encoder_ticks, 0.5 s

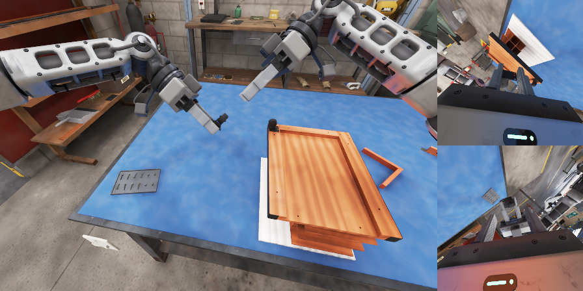R joints 83 32 -63 76 -53 93 -25, 461 -62 1097, -34 70 -63, -86 4 51, 60. L joints 93 33 -93 85 -39 70 143, 434 13 1031, -34 -69 -63, 88 -1 -47, 29. Torso joints 405. Base. Head 0 45. Camera 122 0 1281, 71 0 -71, 0 -100 0
2987,2414,1328,2907,1443,3103,1766,60,3103,2429,987,3014,1600,2842,3672,29,405,0,0,2048,2047,2559

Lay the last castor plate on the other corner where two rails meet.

2963,2414,1329,2938,1442,3073,1748,60,3099,2428,989,3007,1614,2845,3682,19,408,0,0,2048,2048,2559
